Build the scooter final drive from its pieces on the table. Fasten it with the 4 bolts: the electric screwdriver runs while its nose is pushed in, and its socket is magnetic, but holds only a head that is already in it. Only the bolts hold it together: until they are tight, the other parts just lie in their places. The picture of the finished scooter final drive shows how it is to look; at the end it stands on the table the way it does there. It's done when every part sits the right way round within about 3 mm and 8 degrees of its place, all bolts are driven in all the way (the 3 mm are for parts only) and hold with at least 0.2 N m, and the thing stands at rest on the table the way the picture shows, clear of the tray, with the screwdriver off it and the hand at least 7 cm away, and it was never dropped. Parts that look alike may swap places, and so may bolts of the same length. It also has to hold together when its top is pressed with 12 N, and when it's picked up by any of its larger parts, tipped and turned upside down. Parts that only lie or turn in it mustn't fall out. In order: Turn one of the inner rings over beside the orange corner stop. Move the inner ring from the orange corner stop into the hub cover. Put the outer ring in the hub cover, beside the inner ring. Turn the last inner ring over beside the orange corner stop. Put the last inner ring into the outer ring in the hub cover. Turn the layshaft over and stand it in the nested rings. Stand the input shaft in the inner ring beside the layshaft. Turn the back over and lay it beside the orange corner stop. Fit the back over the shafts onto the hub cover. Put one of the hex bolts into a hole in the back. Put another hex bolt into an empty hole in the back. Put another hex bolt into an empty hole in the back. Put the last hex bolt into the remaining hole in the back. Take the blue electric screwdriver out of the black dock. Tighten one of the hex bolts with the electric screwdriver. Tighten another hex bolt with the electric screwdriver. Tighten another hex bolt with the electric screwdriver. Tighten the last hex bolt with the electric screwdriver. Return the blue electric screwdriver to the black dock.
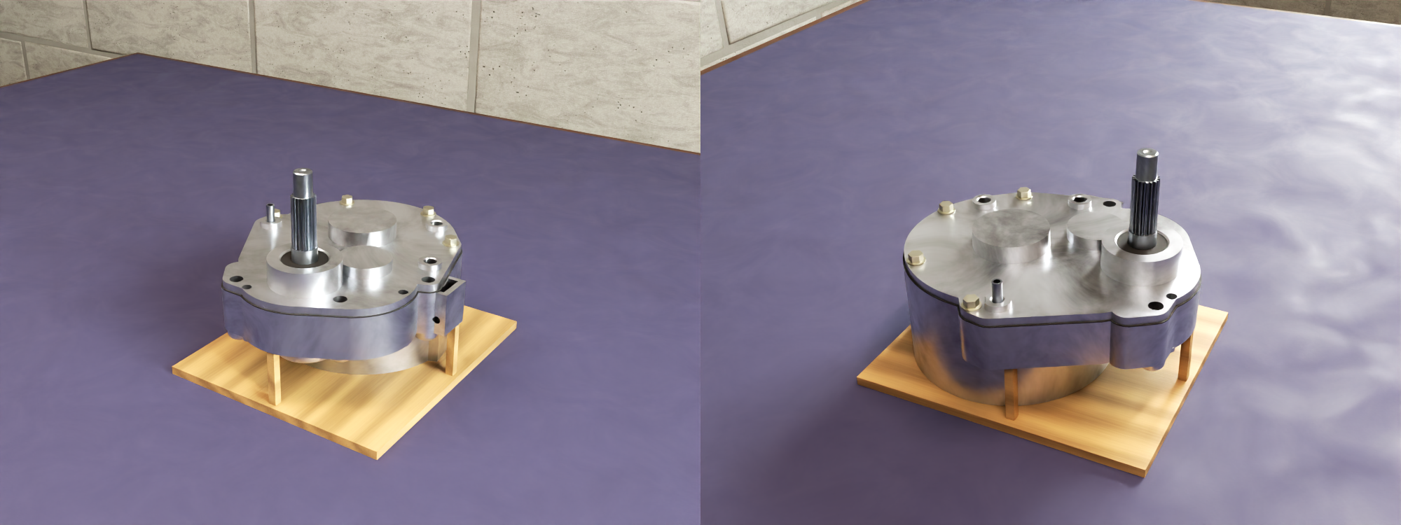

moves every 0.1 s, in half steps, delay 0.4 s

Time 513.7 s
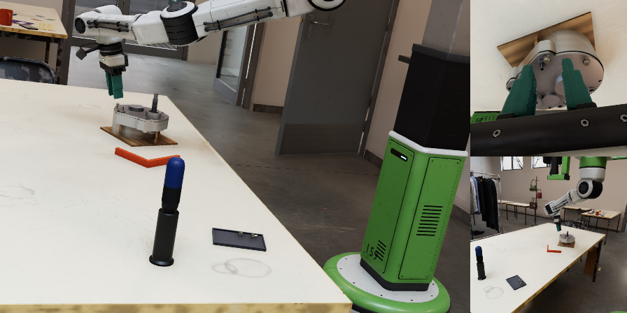C516 R425605745521597512451500587038e470537680

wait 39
B500502500
B499507500
B498513500
B498520500
B498527500
B497533500
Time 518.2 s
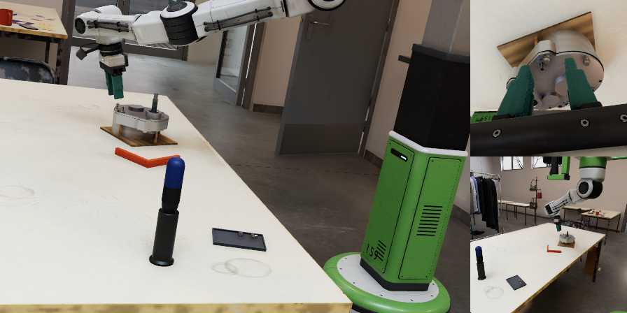C516 R425606745521597512451500587040e471537679

B496539500
B495545499
B494550499
B494553500
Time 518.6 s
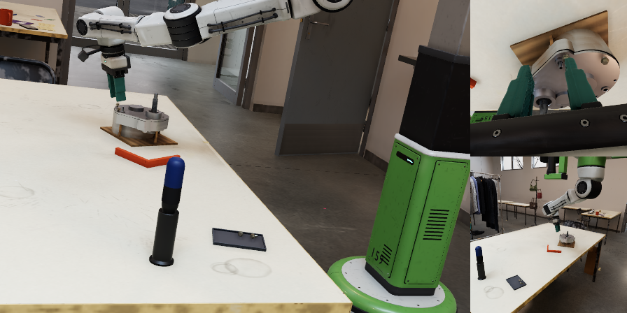C516 R429605735521597512451500587040e475537668

B494557500
B494560500
B494562500
B493563500
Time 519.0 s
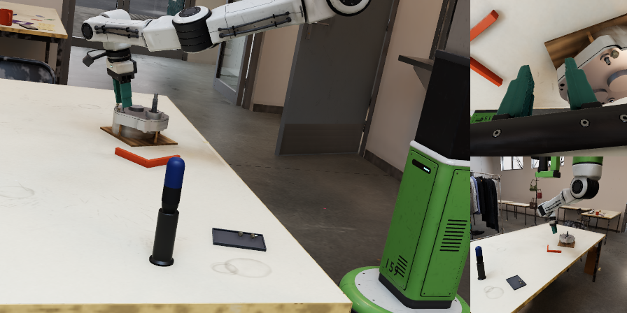C516 R436605720521597512451500587040e481537654

B493563500
B493563500
B494562500
B494560500
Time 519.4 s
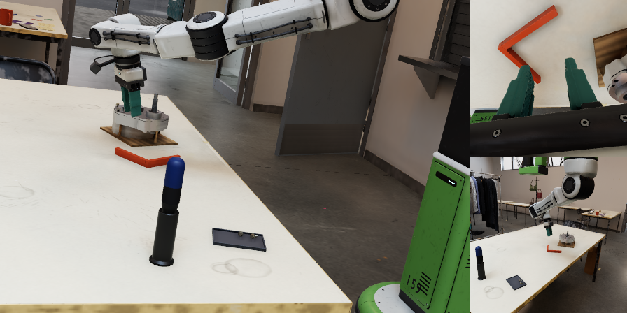C516 R447605693521597512451500587040e494537624

B494557500
B494553499
B495549499
B496544500
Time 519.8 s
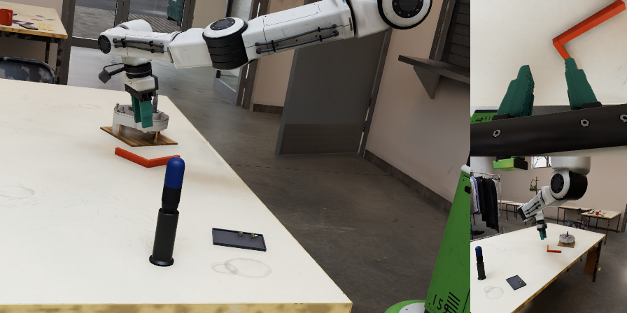C516 R457605670521597512451500587040e502537605

B496539500
B496534500
B497527500
B498520500
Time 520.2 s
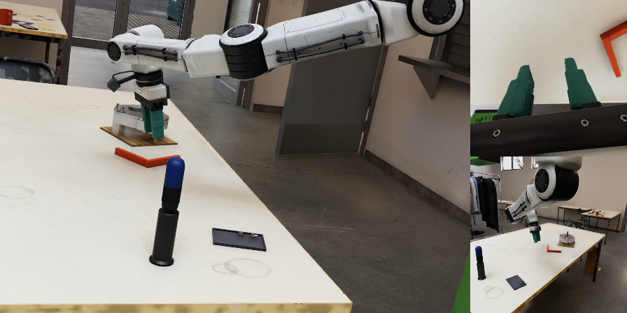C516 R466605649521597512451500587040e511537584

B499514500
B499507500
hold
hold
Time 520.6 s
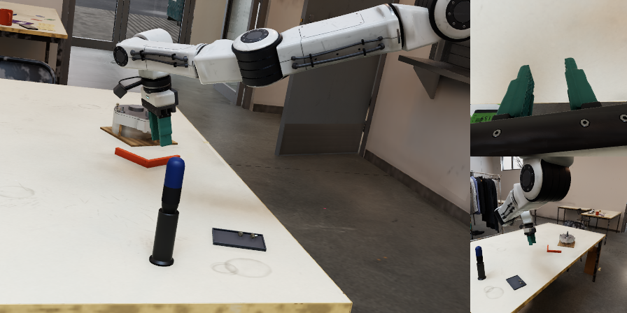C516 R471605635521597512451500587040e516537570

hold
hold
hold
hold
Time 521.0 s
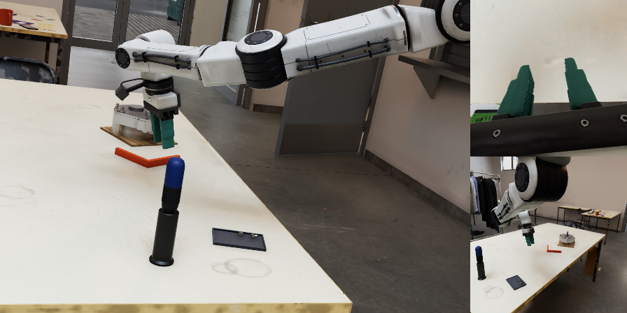C516 R473605632521597512451500587040e518537566

hold
hold
hold
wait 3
R502500499500500500506
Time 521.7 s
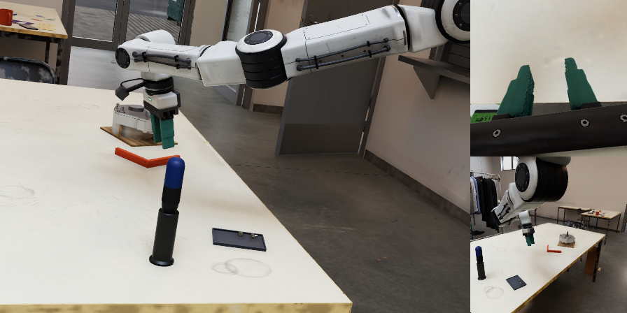C516 R473605632521597512451500587040e518537566

R503502497499504502500
R508504491497510505500
R512506484496516507500
R517506479495522510500
R520508474496528514500
R523510471494534516500
R522512469495536518500
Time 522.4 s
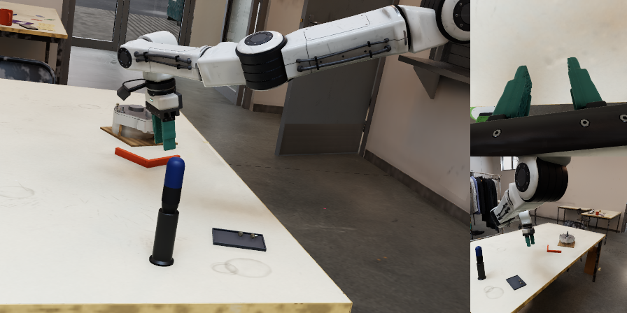C516 R474606631519598509455500589046e518538565

R522512469495534518500
R522512469497534518500
R523510471499534517500
R523510471501534518500e511500445
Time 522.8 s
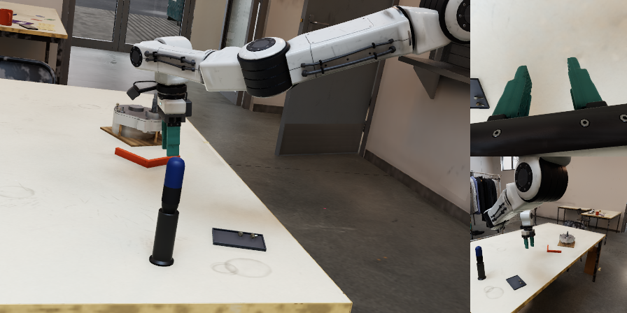C516 R478608625510599502475500597046e519539557

R523510471501534518500
R523510471501534518500
R523510473503534518500
R523510473505534517500
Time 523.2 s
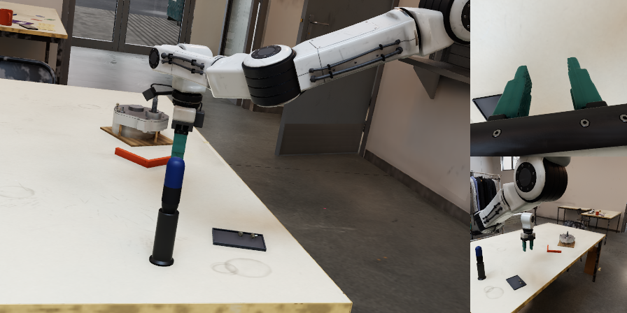C516 R483611618495600500503500600046e522541544

R526510474505534517500
R526510474507534517500
R524508474507536517500
R524508474509536516500
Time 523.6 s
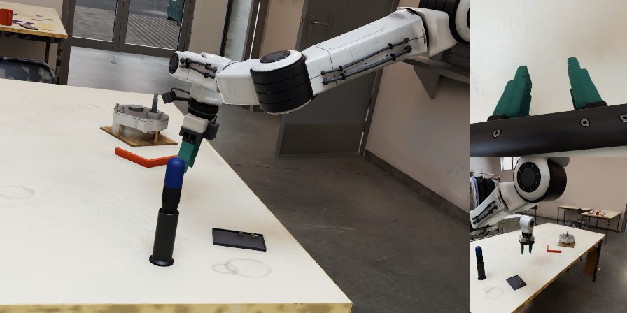C516 R487613613484599504525500597046e525542535

R524510476508534514500
R524510474510534514500
R526508476512534513500
R526508476513534515500e534480443
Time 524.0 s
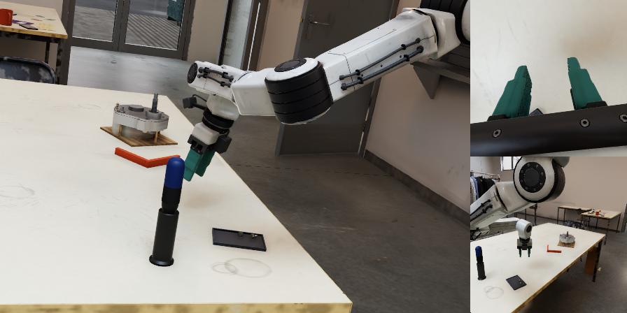C516 R493615607473595516551500586046e533542520

R527510478514534513500e513452451
R529510477513534511500e495428460
R528508475515534510500e484416471
R531506477517534510500e473410487
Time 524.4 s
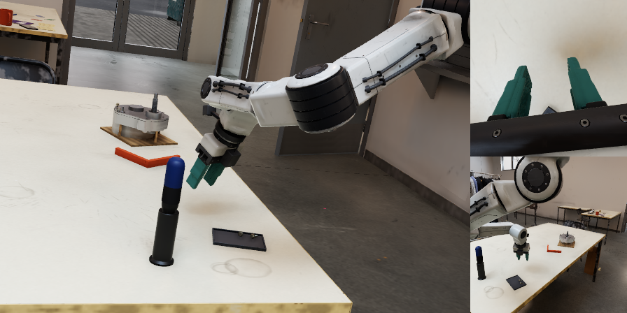C516 R498617602469591528569500573046e539542511

R529508477517534508500e460404505
R529508479517536508500e451408526
R527508480517536508500
R529508477518534505500
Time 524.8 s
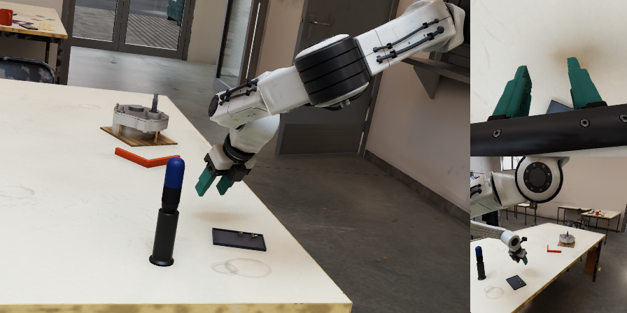C516 R504619598471584545584501554046e539529502

R530508475518534503500e472462527
R533506476520536503500
R535506477520536503500e499500502
R535508477517534501500e507512494
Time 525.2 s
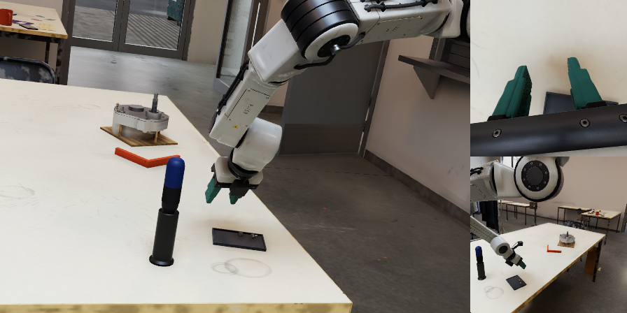C516 R511621592481575563596501528046e529509507

R535510477516534499500
R531510479516530499500e513524488
R526504480514526498500
R519504486510518499500e511518488
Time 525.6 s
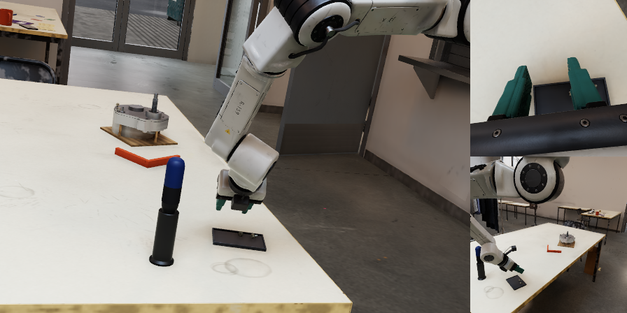C516 R518622587498566575600500503046e529508508

R510504491506512498500
R505500496
R502498499500502500500
hold
